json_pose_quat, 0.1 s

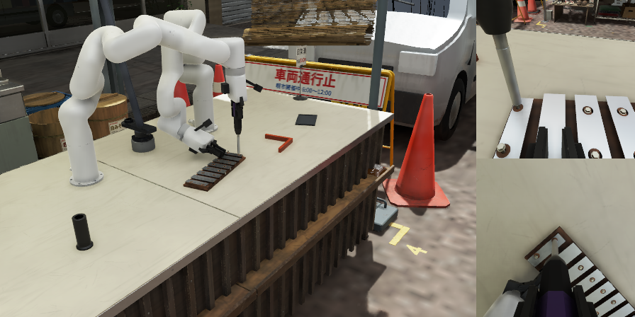R 415 151 203, 1 0 -100, 87 -50 1, 28. L 359 91 41, 90 24 -37, 26 -97 0, 13. Camera 1492 -1143 757, -58 70 -41, 78 63 -3
{"right": {"position": [0.415, 0.151, 0.203], "rotation": [0.002, 0.865, 0.502, 0.006], "gripper": 0.028}, "left": {"position": [0.359, 0.091, 0.041], "rotation": [0.072, -0.821, -0.110, -0.555], "gripper": 0.013}}

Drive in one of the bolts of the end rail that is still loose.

{"right": {"position": [0.414, 0.152, 0.202], "gripper": 0.000}, "left": {"position": [0.358, 0.092, 0.034], "rotation": [0.071, -0.827, -0.109, -0.547]}}
